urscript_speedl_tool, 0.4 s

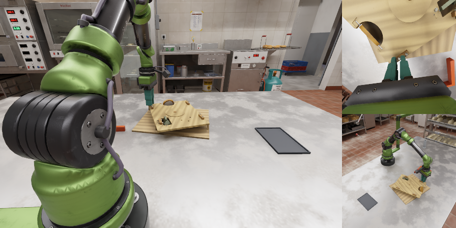R -99 256 673, 1 100 0, -21 0 -98, 12. Camera 314, -1 43 90, 100 1 0

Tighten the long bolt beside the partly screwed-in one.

speedl(in_tool([0.002, 0.008, 0.001, 0.01, -0.01, -1.44]), a=5)
rq_move(223)
